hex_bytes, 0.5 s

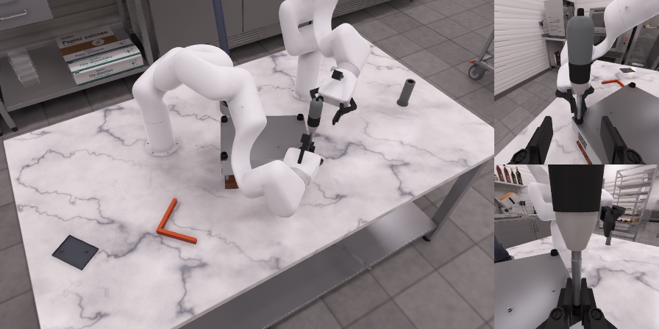R 187 851 816, 36 17 92, 93 0 -37, 10. L 241 782 901, -48 34 -81, -86 0 51, 64. Camera 1049, 0 75 66, 100 0 0

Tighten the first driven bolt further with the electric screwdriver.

800800800800800800FFA98B7A56A570F3D4874472
